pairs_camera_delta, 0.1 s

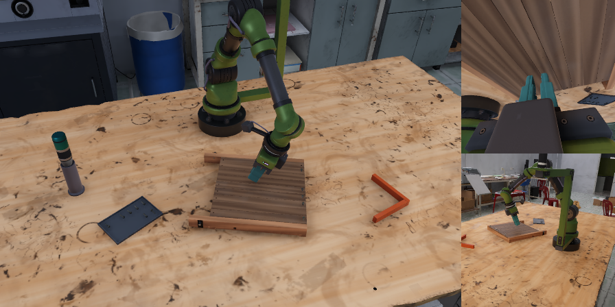R 70 59 1163, -34 60 73, -35 64 -69, 13. Camera 857, 0 -77 -64

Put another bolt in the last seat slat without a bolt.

position x=-48 y=+11 z=-12 rotation rx=-1.5 ry=+6.4 rz=+0.1
